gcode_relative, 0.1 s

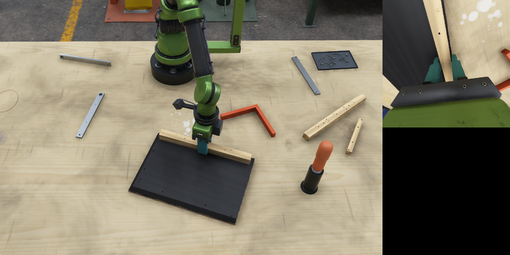R 377 98 37, 0 0 -100, -94 34 -1, 27. Camera 1101 52 983, -64 1 -77, 1 100 0

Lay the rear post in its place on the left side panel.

G91 G1 X0.0 Y0.0 Z0.0 A0.0 B0.0 C0.0 S35.2
